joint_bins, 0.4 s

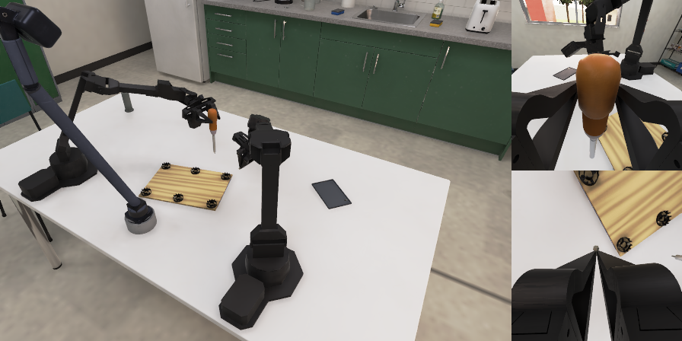R joints 34 4 107 20 66 37, 331 -208 883, -13 30 -95, 20 94 27, 2. L joints 39 31 75 85 61 78, 398 -39 995, -21 -96 -20, -98 22 -1, 37. Camera -491 -757 1633, 68 40 -62, 52 -86 0

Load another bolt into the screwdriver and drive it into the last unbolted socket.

118 116 144 134 123 171 0 158 152 99 136 102 136 122
